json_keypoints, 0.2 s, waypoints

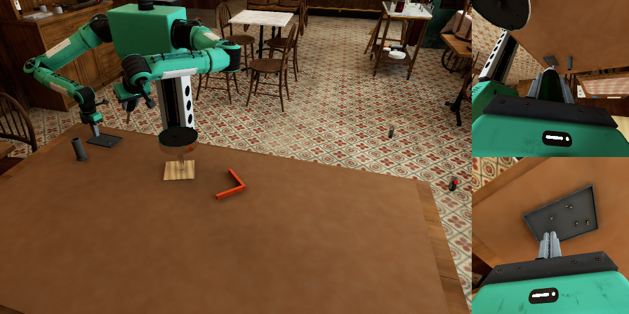R 406 -182 41, 1 0 -100, 26 97 0, 2. L 622 223 363, -35 -50 -79, 82 -58 0, 33. Base. Camera 1484 879 864, -78 -23 -59, -29 96 0
{"right": {"points": [405.1, -181.8, 161.2, 403.0, -191.9, 41.1, 408.6, -171.1, 41.2]}, "left": {"points": [663.9, 282.9, 457.8, 643.2, 207.8, 362.8, 600.3, 238.1, 362.8]}, "base": [0.0, 0.0, 0.000]}

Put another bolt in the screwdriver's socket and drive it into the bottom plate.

{"right": {"points": [411.6, -171.2, 183.5, 414.5, -177.4, 63.3, 415.1, -157.5, 64.0]}, "left": {"points": [649.8, 263.6, 440.8, 615.7, 197.7, 346.0, 599.1, 209.4, 346.0]}, "base": [0.0, -0.2, 0.000]}
